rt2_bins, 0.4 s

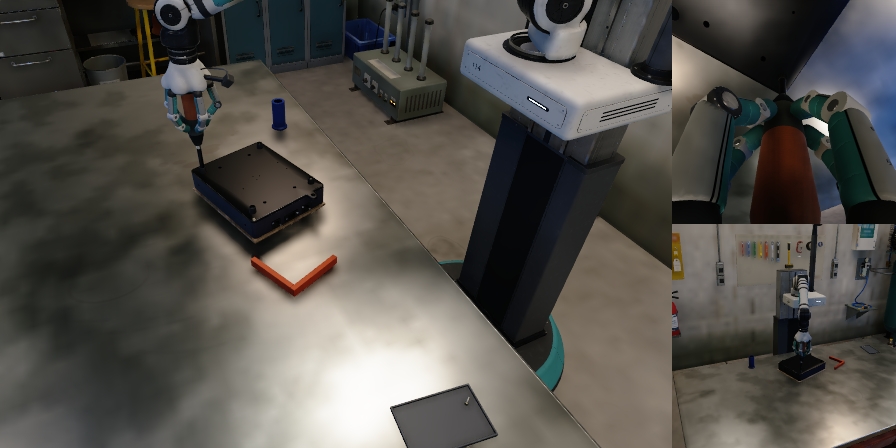R 725 -323 201, 2 -1 -100, 100 -8 2, 29, tips 0 -24 145, 22 -7 146, 13 18 146, -13 18 146, -22 -7 146. Base. Camera 874 729 773, -34 -68 -65, -90 43 2

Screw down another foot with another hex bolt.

0 128 128 127 128 128 128 231 128 128 128 128 128 128 128 128 128 128 128 128 128 128 128 128 128 128
